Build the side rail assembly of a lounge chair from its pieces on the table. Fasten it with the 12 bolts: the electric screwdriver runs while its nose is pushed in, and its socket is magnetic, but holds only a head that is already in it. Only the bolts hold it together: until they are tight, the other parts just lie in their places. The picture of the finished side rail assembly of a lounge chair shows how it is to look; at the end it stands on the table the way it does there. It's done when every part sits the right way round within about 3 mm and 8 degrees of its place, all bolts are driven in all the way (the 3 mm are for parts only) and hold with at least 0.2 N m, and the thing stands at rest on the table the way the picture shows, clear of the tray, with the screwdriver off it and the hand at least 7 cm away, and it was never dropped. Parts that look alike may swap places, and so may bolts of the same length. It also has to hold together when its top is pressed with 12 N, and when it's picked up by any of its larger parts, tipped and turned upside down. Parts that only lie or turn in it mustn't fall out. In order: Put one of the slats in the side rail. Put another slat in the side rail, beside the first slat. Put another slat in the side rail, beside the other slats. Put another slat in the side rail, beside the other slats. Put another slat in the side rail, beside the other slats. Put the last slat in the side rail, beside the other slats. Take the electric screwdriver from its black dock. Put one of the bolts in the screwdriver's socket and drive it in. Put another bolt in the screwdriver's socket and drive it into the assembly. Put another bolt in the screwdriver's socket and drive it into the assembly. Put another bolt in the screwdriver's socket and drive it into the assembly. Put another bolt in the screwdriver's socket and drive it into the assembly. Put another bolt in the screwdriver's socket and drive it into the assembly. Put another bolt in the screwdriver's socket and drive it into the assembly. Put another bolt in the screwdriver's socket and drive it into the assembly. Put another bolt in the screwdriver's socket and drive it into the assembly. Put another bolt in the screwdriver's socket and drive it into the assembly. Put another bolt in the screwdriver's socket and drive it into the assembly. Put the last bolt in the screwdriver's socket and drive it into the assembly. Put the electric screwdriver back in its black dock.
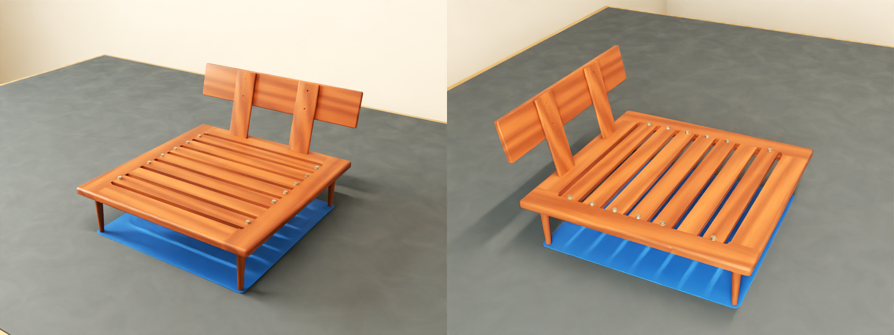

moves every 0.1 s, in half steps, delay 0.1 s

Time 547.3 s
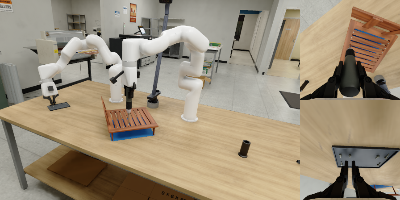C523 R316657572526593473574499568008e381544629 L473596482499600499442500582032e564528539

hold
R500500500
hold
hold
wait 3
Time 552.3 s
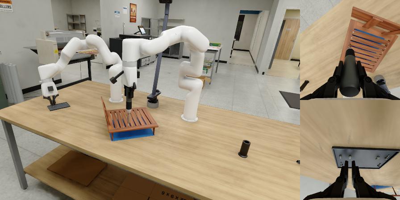C523 R316658573526593473573500568008e381544629 L473596482499600499442500582032e564528539

hold
hold
hold
hold
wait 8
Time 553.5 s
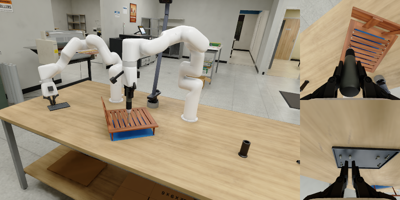C523 R316658573526593473573500568008e381544629 L473596482499600499442500582032e564528539

hold
hold
hold
hold
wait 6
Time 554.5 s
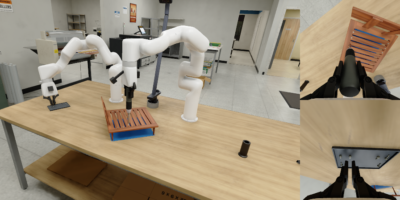C523 R316658573526593473573500568008e381544629 L473596482499600499442500582032e564528539

hold
hold
hold
hold
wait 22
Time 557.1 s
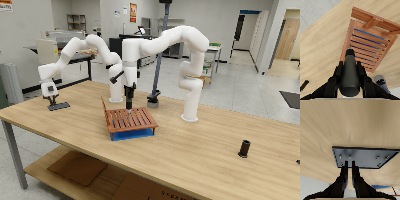C523 R316658573526593473573500568008e381544629 L473596482499600499442500582032e564528539

hold
hold
hold
hold
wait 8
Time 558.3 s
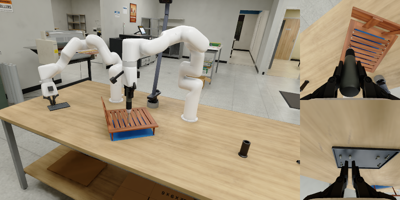C523 R316658573526593473573500568008e381544629 L473596482499600499442500582032e564528539

hold
hold
hold
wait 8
R500504500
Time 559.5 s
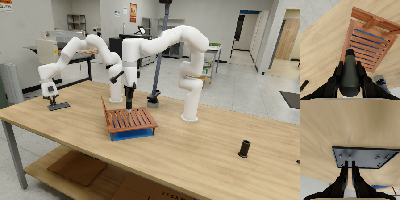C523 R316658573526593473573500568008e381544629 L473596482499600499442500582032e564528539

R500508498 L500500500
R502512498500502500500 L498504500
R502510498 L498506498
R502510500 L500506500
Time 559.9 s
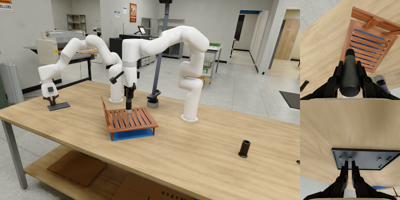C523 R316659572525593473574500567008e380544629 L473597482499600499442500582032e564528539

R500508500 L500504500
L500502500
R502502500 L500502498
L500502498
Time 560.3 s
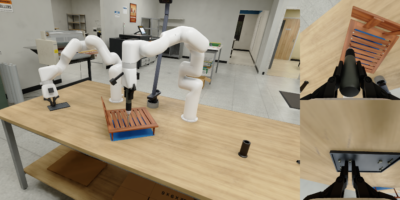C523 R316661572525593472574500567008e379545629 L473599482499600499442500582032e564528538

L500502498
L500502500
hold
hold
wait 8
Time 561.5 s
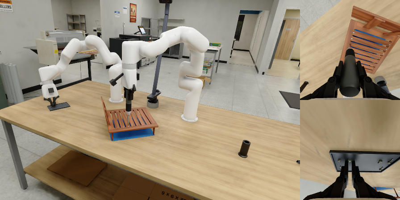C523 R316661572525593472574500567008e379545629 L472599482499600499442500582032e564528538

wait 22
R500502500500500500495
L500500500
L498502500
R500502502500500500490 L498504500
R498496502 L500504500
L500502500
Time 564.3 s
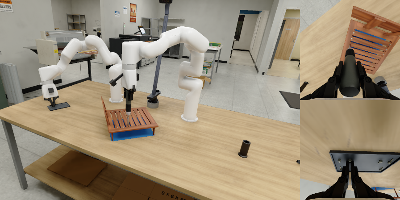C523 R316661572525593472574500567002e379545629 L472600482499600499442500582032e563528538

R500502498
R502504498 L500502498
L499502496
hold
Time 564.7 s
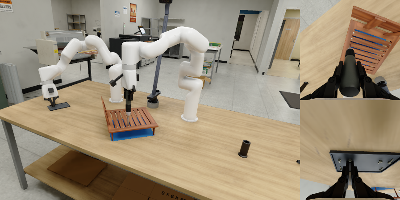C523 R316661572525593472574500567002e379545629 L472600482499600499442500582032e563528538

L504502499
L506502501
L504502503
L503502504
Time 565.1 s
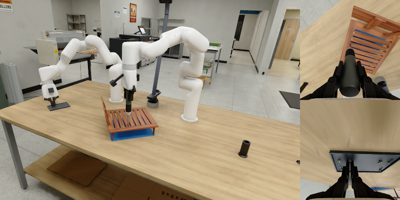C523 R316661572525593472574500567002e379545629 L473600482499600499442500582032e564528538

L499500504
L496500503
L496500501
L497500496
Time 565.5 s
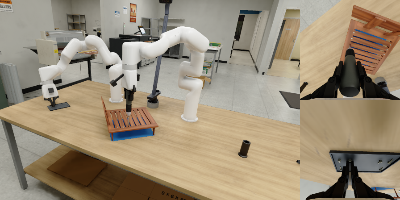C523 R316661572525593472574500567002e379545629 L473600482499600499442501582032e564528538

L499500496
L501500496
L504500497
L504500499
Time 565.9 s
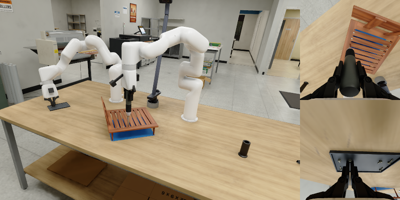C523 R316661572525593472574500567002e379545629 L472600482500600500442500582032e563528538

L502502502
L500502502
hold
L498504500
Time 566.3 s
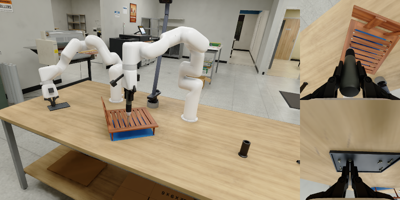C523 R316661572525593472574500567002e379545629 L473600482499600499442500582032e564528538

hold
hold
hold
hold
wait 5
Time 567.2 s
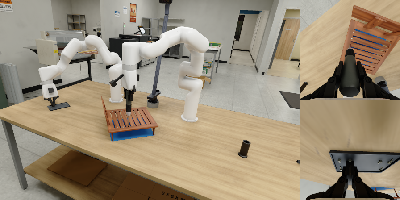C523 R316661572525593472574500567002e379545629 L473600482499600499442500582032e563528538

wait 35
R500498500 L500504500
R500496500 L500506500
R500490502
R500484502e509490495 L500508500
R500476500 L500510502
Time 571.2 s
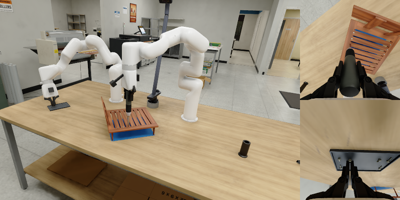C523 R316659573525593472574500567002e380544629 L473601482499600499442500582032e563528538

R504470497500498500500
R507466493502490502500 L500510502
R513466488502482502500
R516468482504470503500
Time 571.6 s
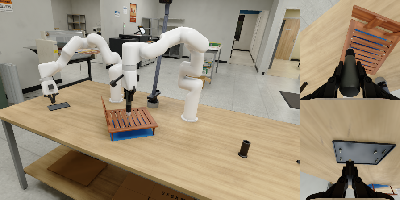C523 R318653572526593474571500571002e383541628 L472601482499600499442500582032e563528538

R519472479507460507500 L500510500
R528476466508448511500e515488474
R533482459508438513500
R539488457506432515500 L502510500
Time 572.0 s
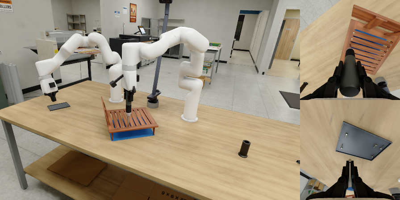C523 R323647566526596487543500590002e386539625 L472601482499600499442500582032e563528538

R539494459504430516500
R541494456502428518500e523486477
R539494457500426518500
R538490455496426519500
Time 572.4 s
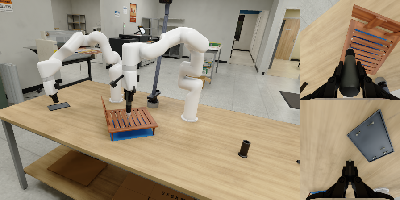C523 R331645556516599501490500600002e390536620 L473601482499600499442500582032e564528538

R541490456494428517500e533482490 L500510500
R540488452492428515500
R540492452490428513500 L500510500
R538494455487428512500e526488499
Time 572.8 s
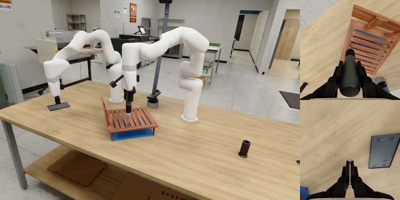C523 R340643546503600502439500579002e397533618 L472602482499600499442500582032e563528538

R538490451485426512500
R542490452485428510500 L500510500
R541490456483430506500
R542488454482426502500 L500510500
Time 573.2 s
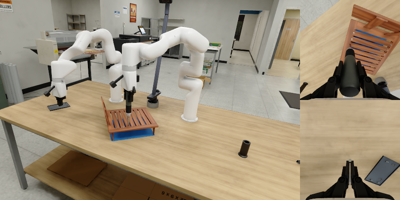C523 R349641536496600491407500536002e402530619 L472602482499600499442500582032e563528538

R542488454482426500500e477510527 L500510500
R542490454482426498500
R541492456481428496500
R539490457483428494500
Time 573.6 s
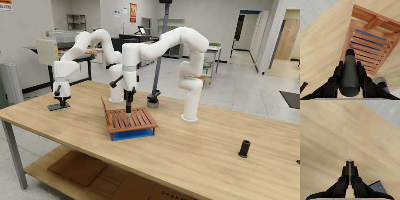C523 R358639526505597477402501480002e397532624 L472602482500600499442500582032e563528538

R540486454485428492500 L502510502
R544486454485428490500
R544488454486428488500 L500510500
R547490455490428487500
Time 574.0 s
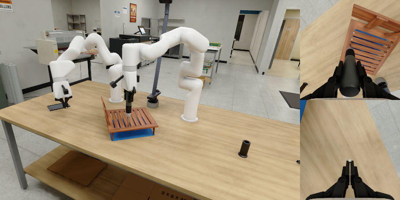C523 R367636516525593473427500432002e382543629 L473602482499600499442500582032e564528538

R543488458492432487500 L500508500
R540486464494442487500
R533486471496454488500 L502508502
R533484475499462490500 L500510502
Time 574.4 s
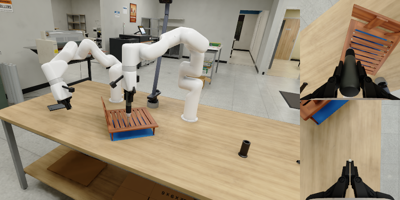C523 R376633508544588484466500406002e370555622 L472602482499600499442500582032e563528538

R528484484499474494500 L500510502
R519486491499486496500
R511488494500494498500 L502510502
R510492497
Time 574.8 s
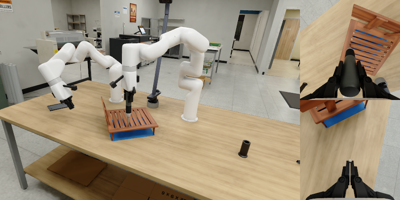C523 R381630505550586492483500401002e367560615 L472602482499600499442500582032e563528538

R506494499
R502496502
L502510500
hold
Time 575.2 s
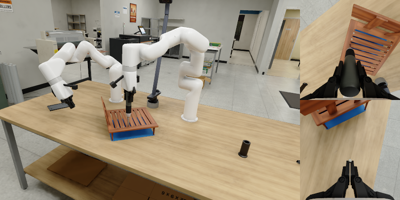C523 R382628505550586492483500401002e368559615 L472602482499600499442500582032e564528538

hold
L502510502
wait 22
L502508502
L502504502
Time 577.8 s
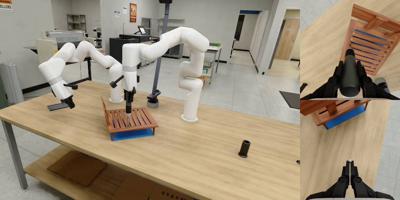C523 R383629505550586492483501401002e368559615 L473602482499600499442500582032e564528538

L504500501
L504494499
L502484498
L499468496502498498500
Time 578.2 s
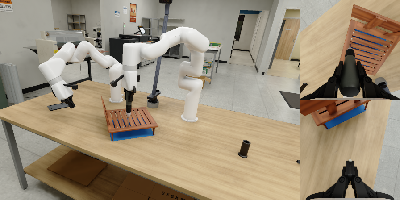C523 R383629505550586492483501401002e368559615 L473602482498600499442500582032e564528539

L499448496504496499500
L499436496505492505500
L501428494507488509500
L501416490510486513500
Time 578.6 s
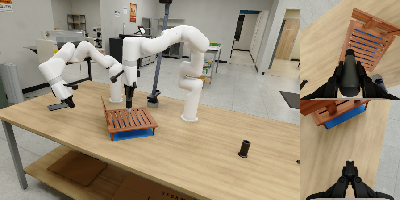C523 R383629505550586492483501401002e368559615 L473593482498600501440497580032e564528539

L501414490514482514500
L495422493514480516500
L483434496515478518500
L468450504515476520500
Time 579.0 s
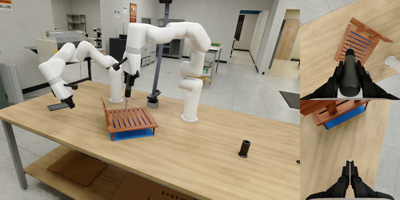C523 R383629505550586492483501401002e368559615 L473576480486599509431484571032e565528538

L455468514513478520500
L441490524511480521500
L425506530511478523500
L418520533509478521500
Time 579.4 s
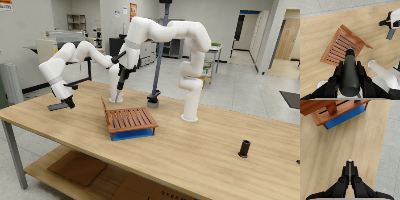C523 R383629505550586492483501401002e368559615 L463569483470594515424466556032e565528538

L418526535509480521500
L414528538507480521500
L408530536507480521500
L412530534505482522500
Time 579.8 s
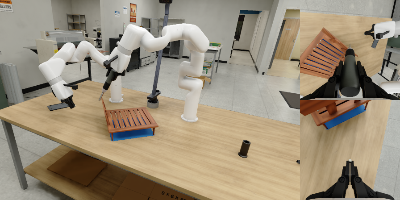C523 R383629505550586492483501401002e368559615 L445575490453587515422451540032e563528538

L423532526502484518500
L434532523502486516500
L446530521502490512500
L458526518501494508500
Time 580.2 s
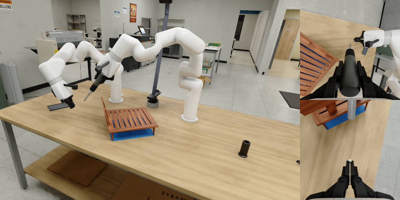C523 R383629505550586492483501401002e368559615 L428582496441580511425440529032e558530536

L469518512
L482512504501498504500
L492508501
L496506501
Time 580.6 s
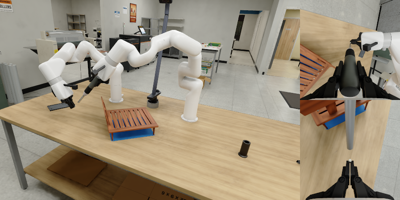C523 R383629505550586492483501401002e368559615 L421586498438578510426438526032e555532534

hold
hold
hold
hold
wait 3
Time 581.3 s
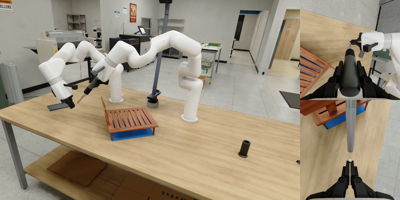C523 R383629505550586492483501401002e368559615 L421587498437577510426437526032e554532534

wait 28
R504496499
R508492499
R512486496
R514484496
R514486496
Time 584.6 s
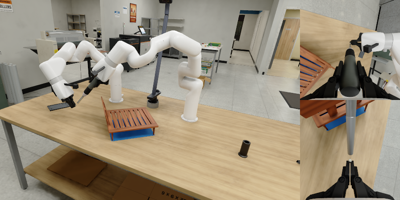C523 R384627505550586492483501401002e368558615 L421587498437577510426437526032e554532534

R510488497
R506490497
R504490499e506492499
R504496499
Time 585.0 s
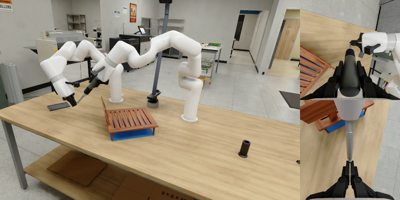C523 R386624504550586492483500401002e369557614 L421587498437577510426437526032e554532534

R504498499
R504498499
R504494499
R504496499
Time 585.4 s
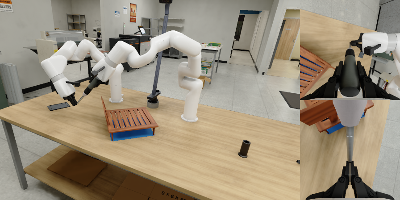C523 R387623504550586492483501401002e370556614 L421587498437577510426437526032e554532534

R504500499
R506502499
R506502499500500502500
R504498499501500508500
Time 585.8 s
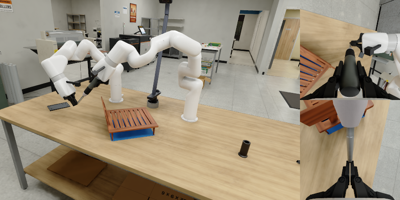C523 R388623504550586492483501401002e370556614 L421587498438578510426438526032e554532534

R504494499502500514500 L498498502497504504500
R504494499502498516500 L496498503487516506500
R504496499502498514500 L496498503481526507500
R502496500501500510500 L494500501477528507500
